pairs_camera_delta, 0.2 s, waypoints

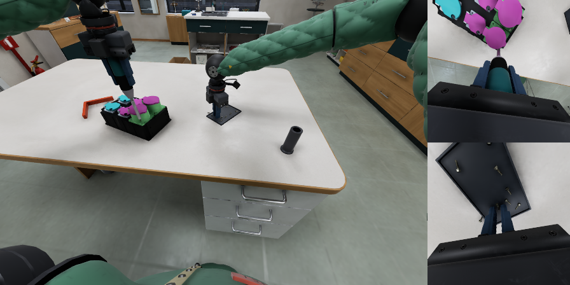R 13 -130 726, 0 69 72, 49 63 -61, 11. L -270 -186 471, 0 69 72, 99 7 -8, 36. Base. Camera 448, 0 -70 -72

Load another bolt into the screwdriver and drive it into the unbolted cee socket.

R: position x=-1 y=+2 z=+2 | L: position x=+0 y=+5 z=+6 grip=-6 | base forward=+0 left=+0 turn_left=+0.0
